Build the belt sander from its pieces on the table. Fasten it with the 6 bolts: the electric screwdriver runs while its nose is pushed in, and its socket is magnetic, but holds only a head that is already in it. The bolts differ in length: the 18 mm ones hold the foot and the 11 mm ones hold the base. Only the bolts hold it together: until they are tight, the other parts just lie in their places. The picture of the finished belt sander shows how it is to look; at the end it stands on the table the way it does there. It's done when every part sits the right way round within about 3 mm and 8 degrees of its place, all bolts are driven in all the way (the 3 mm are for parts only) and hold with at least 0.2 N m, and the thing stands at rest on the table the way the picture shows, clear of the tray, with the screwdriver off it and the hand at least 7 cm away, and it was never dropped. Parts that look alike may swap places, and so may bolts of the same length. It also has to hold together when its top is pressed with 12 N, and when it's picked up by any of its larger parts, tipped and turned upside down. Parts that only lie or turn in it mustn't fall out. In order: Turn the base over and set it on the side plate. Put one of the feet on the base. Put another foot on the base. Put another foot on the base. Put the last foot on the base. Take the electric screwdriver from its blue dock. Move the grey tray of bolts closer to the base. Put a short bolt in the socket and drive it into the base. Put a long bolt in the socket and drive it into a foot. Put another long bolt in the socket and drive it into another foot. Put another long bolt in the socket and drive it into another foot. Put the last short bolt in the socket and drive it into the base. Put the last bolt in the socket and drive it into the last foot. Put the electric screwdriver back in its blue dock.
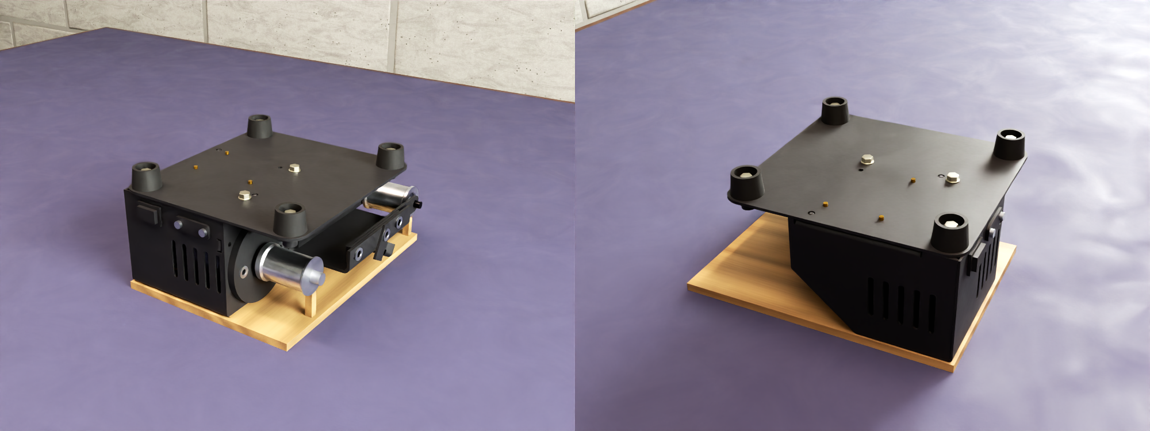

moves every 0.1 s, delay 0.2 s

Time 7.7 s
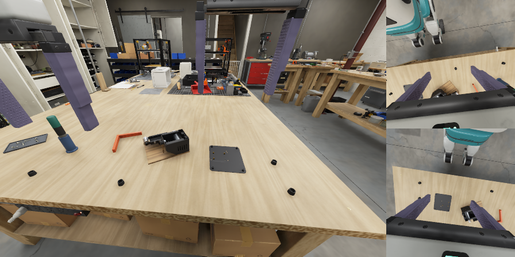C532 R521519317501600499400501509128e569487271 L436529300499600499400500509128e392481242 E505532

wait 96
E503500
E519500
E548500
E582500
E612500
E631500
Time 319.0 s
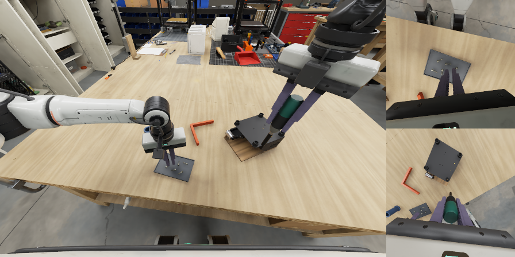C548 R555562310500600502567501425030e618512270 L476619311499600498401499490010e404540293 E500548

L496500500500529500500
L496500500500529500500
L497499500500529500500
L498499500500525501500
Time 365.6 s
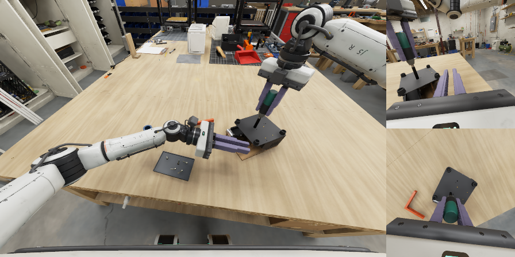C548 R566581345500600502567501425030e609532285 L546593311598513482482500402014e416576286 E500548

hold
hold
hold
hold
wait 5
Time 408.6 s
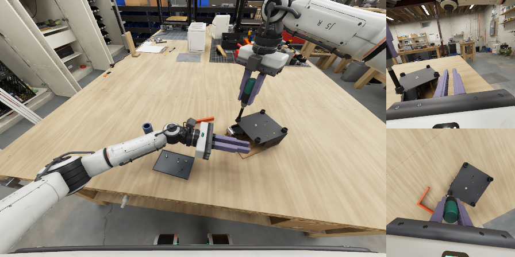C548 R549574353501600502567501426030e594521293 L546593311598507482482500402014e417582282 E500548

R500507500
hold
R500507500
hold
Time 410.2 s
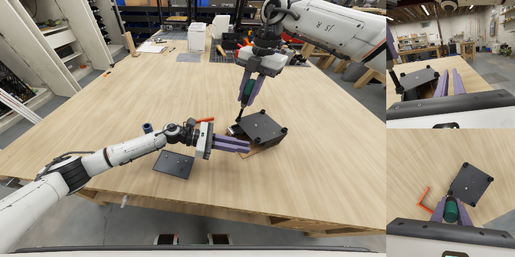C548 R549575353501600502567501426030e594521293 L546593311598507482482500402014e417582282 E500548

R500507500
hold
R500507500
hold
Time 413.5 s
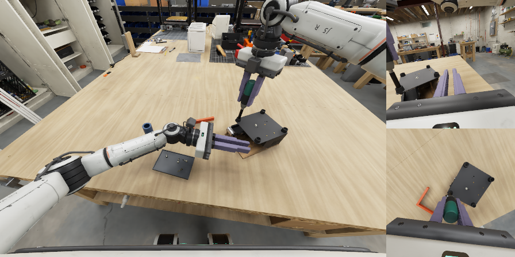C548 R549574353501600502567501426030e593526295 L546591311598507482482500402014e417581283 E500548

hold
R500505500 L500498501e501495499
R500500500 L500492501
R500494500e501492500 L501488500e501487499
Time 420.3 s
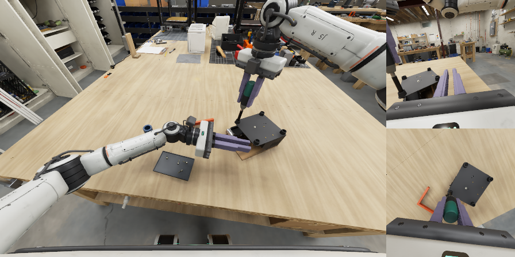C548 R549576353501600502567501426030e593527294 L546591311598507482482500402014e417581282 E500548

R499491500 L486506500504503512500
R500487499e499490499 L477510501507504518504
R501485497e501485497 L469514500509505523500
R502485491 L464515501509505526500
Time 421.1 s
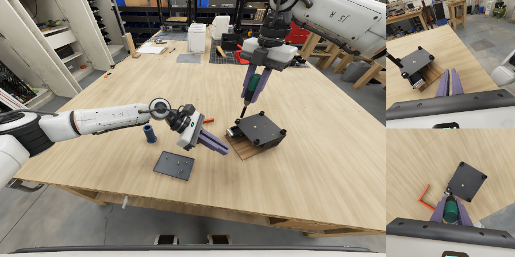C548 R550568346501600502567501426030e598520291 L524600312576561479469506405008e406548293 E500548

R506491468e520493484 L462513502509506527500
R506492468e519488482 L458513502510506530500
R505493467 L454512502511506532500
R505494467 L456512503510506530500
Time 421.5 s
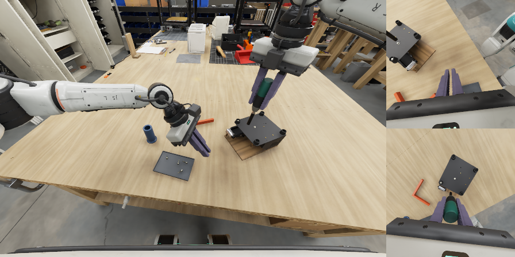C548 R553565331501600502567501426030e607516283 L504606313537592487458504409008e410530296 E500548

R505494468 L462512503508506526500
R505493470 L473512502506504519500e520484503
R505491471 L484512500504502512500
R504492475 L493513499502501506500
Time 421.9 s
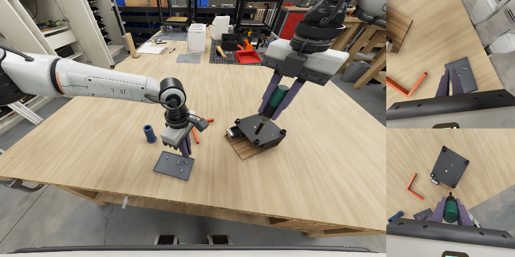C548 R555562318501600502567501425030e614516276 L490610314505600496452499412008e419520297 E500548

R502495481 L498514499
R501497489 L500510500
hold
hold
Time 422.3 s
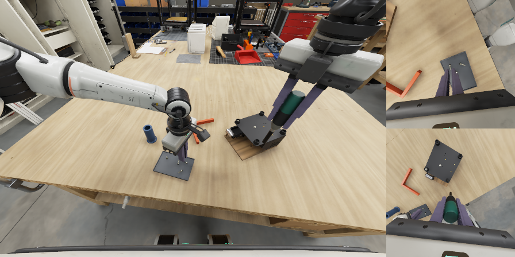C548 R556560310501600502567501426030e618516272 L488616314500600498451498413008e421521298 E500548

hold
hold
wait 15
L500502500
L501505500
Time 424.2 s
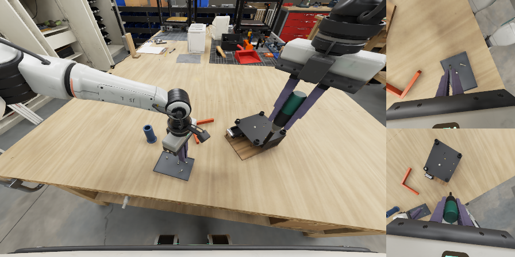C548 R556560310501600502567501426030e618516273 L488615314500600498451498413008e421521298 E500548

L501509500
L500512500
L499512500
L499509500
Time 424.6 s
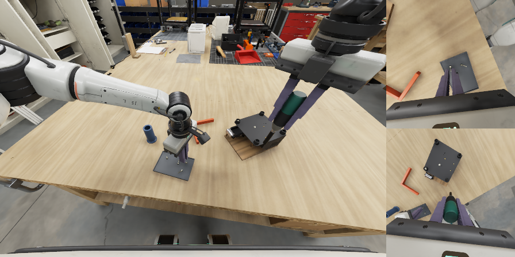C548 R556560310501600502567501426030e618516273 L489619314500600498451498413008e422523299 E500548

L500506500
L500505500
L500503500
hold
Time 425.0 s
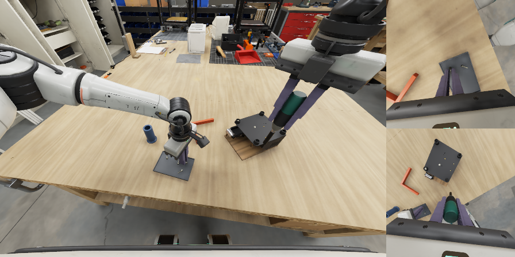C548 R556560310501600502567501426030e618516273 L489622314500600498451498413008e423525299 E500548

L500501500500500500492
hold
hold
hold
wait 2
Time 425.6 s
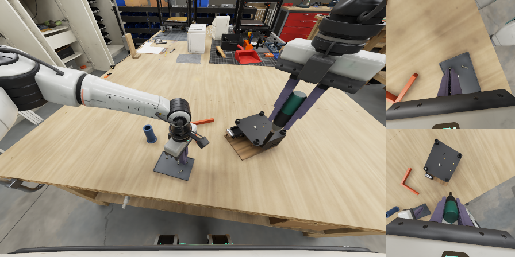C548 R556560310501600502567501426030e618516273 L489622314500600498451498413003e423525299 E500548

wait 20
L500497499
L500489499
L501479500500500499500
L502472500499500498500
L509471500498499494500
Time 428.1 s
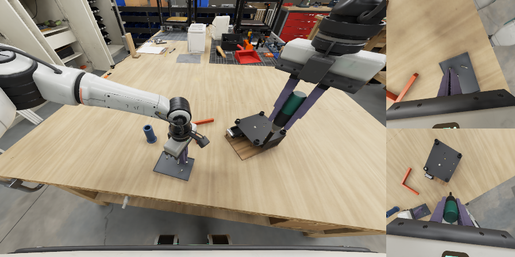C548 R556560310501600502567501426030e618516273 L489619314500600498451498413003e421523299 E500548

L519476498496498488500
L530481497493497482500
L540486496490495475500e482519497
Re500497499 L545489495489494471500
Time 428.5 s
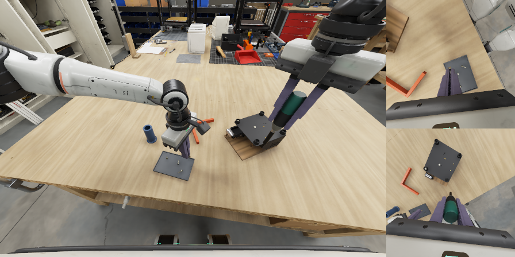C548 R556560310501600502567501426030e618516273 L497607313518598492453501412003e416522297 E500548

L546488496490494470500
L546487497490494470500
L546488496490494470500
L546487496489494469500
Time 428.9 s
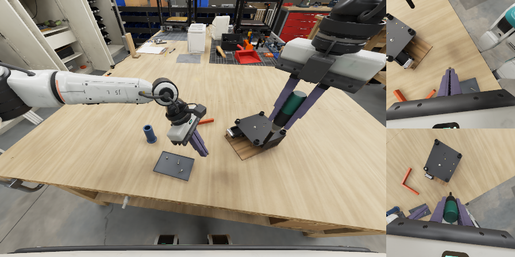C548 R556560310501600502567501426030e618515272 L514603312554583482462505408003e410536296 E500548

L547486496489494468500
L548485497489493468500
L549484498489493468500
L543486499490493471500
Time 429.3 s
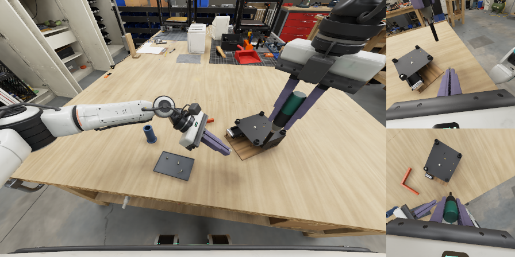C548 R556560310501600502567501426030e618515272 L534597310586546478472505404003e411561292 E500548

L533491499493495479500
L525494498496497488500
L519497497
L513500498
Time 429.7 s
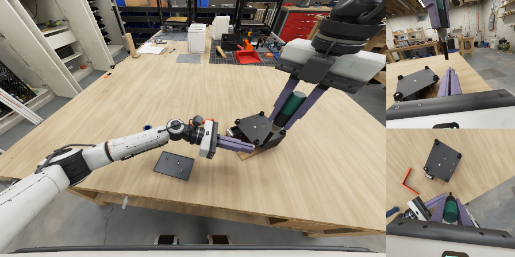C548 R556560310501600502567501426030e618515272 L551592310598509481481501402003e422582284 E500548

L506501499500500500500
hold
hold
hold
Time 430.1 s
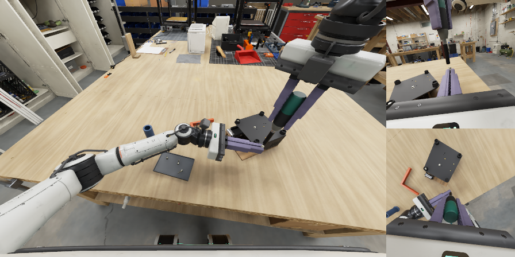C548 R556560310501600502567501426030e618515272 L556592309598507482482500402003e425582284 E500548

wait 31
R499502499
R499505498
R499506498 L500499500
R499506498
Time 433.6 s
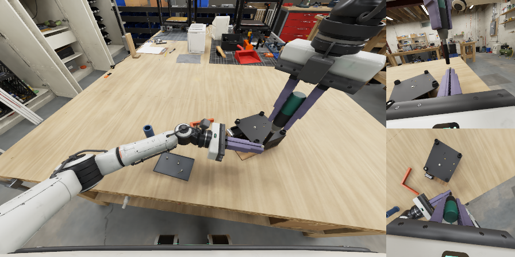C548 R556561310501600502567501426030e618516272 L556592309598507482482500402003e425582284 E500548

R500506499
R500506500
R500507500
R500507500
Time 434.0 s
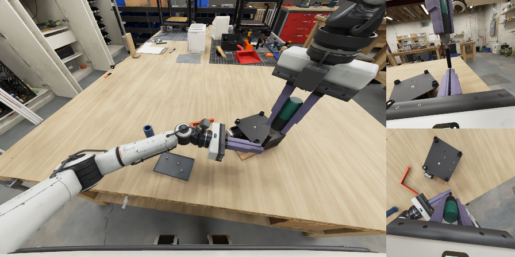C548 R555564309500600502567501426030e618517272 L556592309598508482482500402003e425582284 E500548

R500508500
R500508500
R499506499500499500500
R500504499
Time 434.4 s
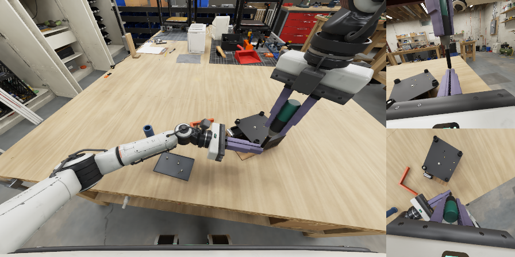C548 R555566309501600502567501426030e619518272 L556592309598508482482500402003e425582284 E500548

R500504500
R500503500
R499500500
R499498499
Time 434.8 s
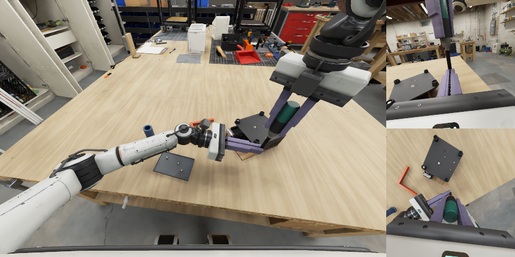C548 R555566309501600502567501426030e619518272 L556592309598508482482500402004e425582284 E500548

R499498499
R500498499
hold
R499501500
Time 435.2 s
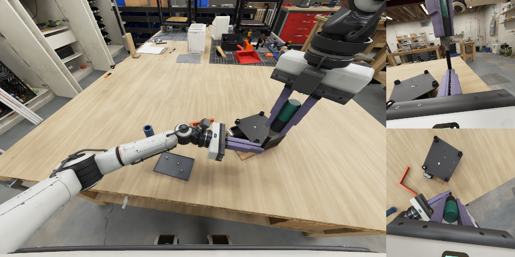C548 R555564309501600502567501426030e618517272 L556592309598507482482500402002e425582284 E500548

R499501500
hold
hold
hold
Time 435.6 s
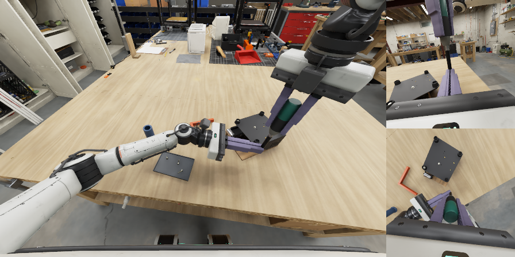C548 R555564309501600502567501426030e618517272 L556592309598507482482500402002e425582284 E500548

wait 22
L500500500500500500514
L500500500500500500512
hold
hold
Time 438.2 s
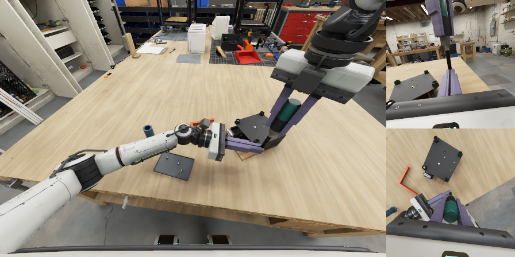C548 R555564309501600502567501426030e618517272 L556592309598507482482500402008e425582284 E500548

R501499500 L497501500
R502497499 L488500501
R504495500 L480500503
R507493502 L477499504
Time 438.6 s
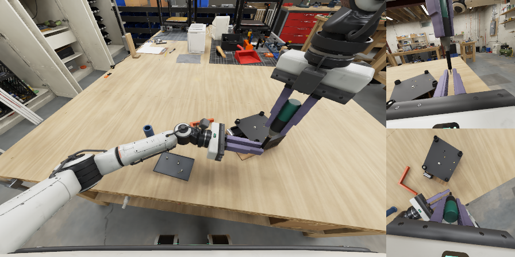C548 R556564309501600502567501426030e619517272 L553592309598507482482500402014e423582283 E500548

R510493509 L480499503
R514497526 L489499502
R517500540
R519502546
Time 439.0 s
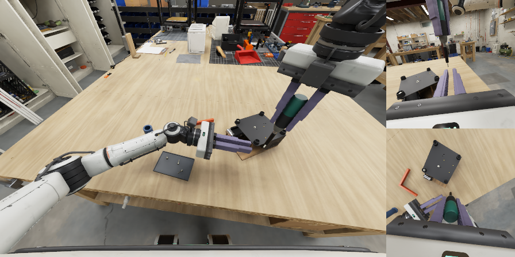C548 R561562317501600502567501426030e619517272 L546591311598507482482500402014e417582282 E500548

R519501546
R518500546
R518500546
R518501546
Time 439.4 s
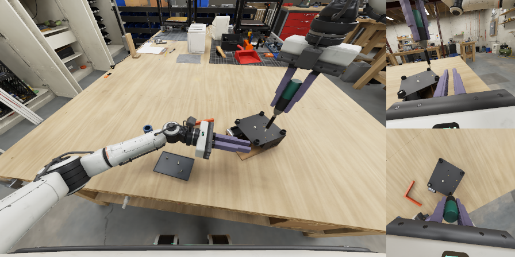C548 R568563334500600501567500426030e613518278 L546591311598507482482500402014e417582282 E500548

R518501546
R517501547
R516502545
R513507536
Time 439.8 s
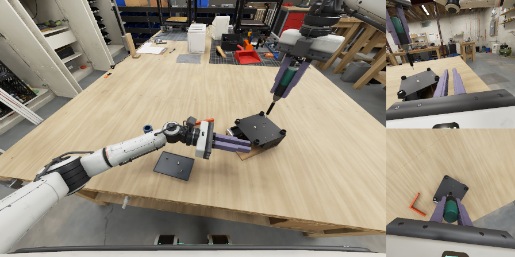C548 R576564354500600500567500426030e603518287 L546591311598507482482500402014e417582282 E500548

R509511524
R504513512
R500511504
R500505501
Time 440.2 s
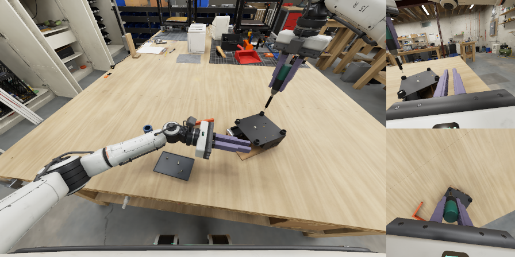C548 R580569365501600501567500426030e593519293 L546591311598507482482500402014e417582282 E500548

hold
hold
hold
hold
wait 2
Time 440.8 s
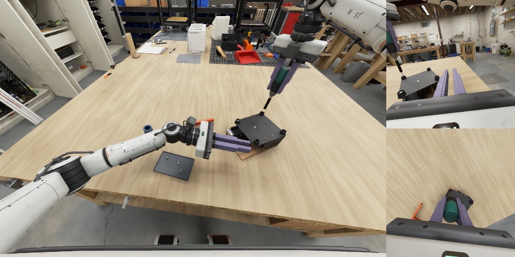C548 R580570365501600502567501426030e594520293 L546591311598507482482500402014e417582282 E500548

hold
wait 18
R500501500
R500505500
R501506500
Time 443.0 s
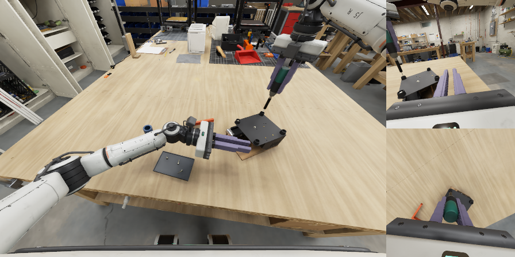C548 R580570366501600502567501426030e594520293 L546591311598507482482500402014e417582282 E500548

R501503500
hold
R499499500
hold
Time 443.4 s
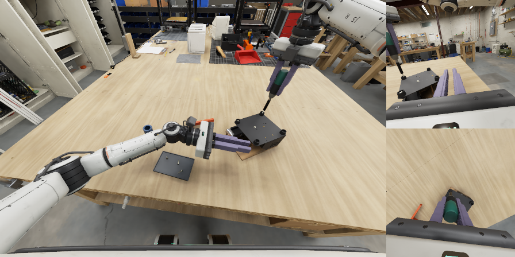C548 R580572366501600502567501426030e594521293 L546591311598507482482500402014e417582282 E500548

hold
hold
hold
hold
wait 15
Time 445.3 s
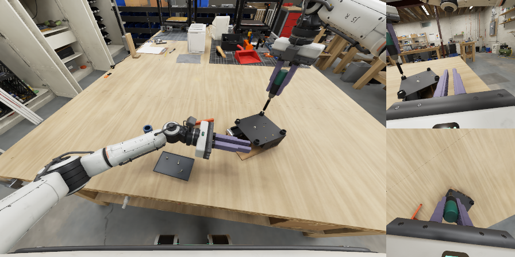C548 R580572366501600502567501426030e594521293 L546591311598507482482500402014e417582282 E500548

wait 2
R500500500 L500501500
R500503500 L500504500
R500506500 L500506499e499505502
R500504500 L500505500
hold
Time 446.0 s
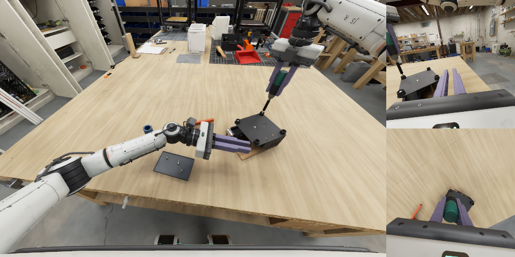C548 R580572366501600502567501426030e594521293 L546592310598507482482500402014e417582282 E500548

hold
L500500499
hold
hold
